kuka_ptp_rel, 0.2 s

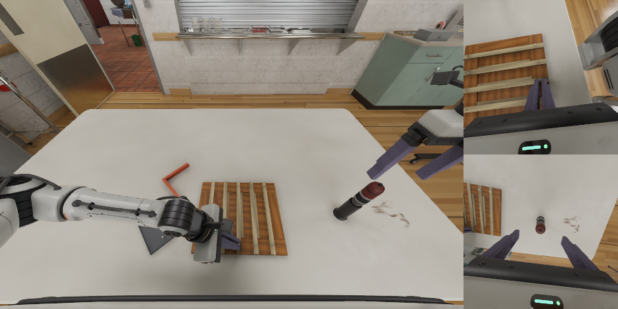R joints 73 81 -54 112 -85 108 -149, 369 -414 275, 0 0 -100, 0 -100 0, 114. L joints 61 36 -101 126 52 -54 5, 266 -11 36, -1 -48 -88, -100 2 0, 6. Torso joints 382. Base. Head 0 48. Camera 149 0 590, 67 0 -74, 0 -100 0

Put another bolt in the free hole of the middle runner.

L: PTP_REL {A1 -0.26, A2 -0.03, A3 -0.14, A4 -0.23, A5 -0.29, A6 0.19, A7 -0.06}
L: GRIP(0.0)
